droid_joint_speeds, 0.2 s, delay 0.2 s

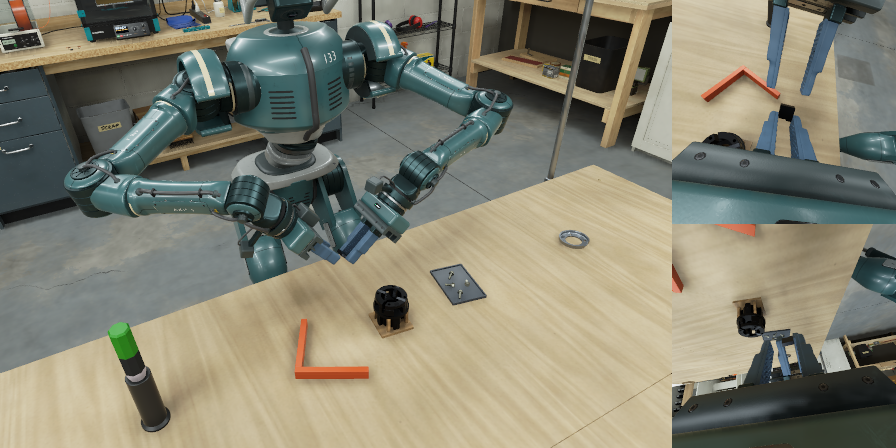R joints 67 54 -71 107 105 -64 135, 440 -119 161, 0 64 -77, -100 0 0, 32. L joints 73 29 -87 99 96 -43 150, 437 -70 135, -1 -75 -67, -100 1 0, 18. Torso joints 358. Base. Camera 1119 -418 721, -75 35 -56, 46 89 -5

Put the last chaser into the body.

[0.00, 0.00, 0.00, 0.00, 0.00, 0.00, 0.00, 0.71, 0.00, 0.00, 0.00, 0.00, 0.00, 0.00, 0.00, 0.92, 0.000, 0.000, 0.000, 0.00]
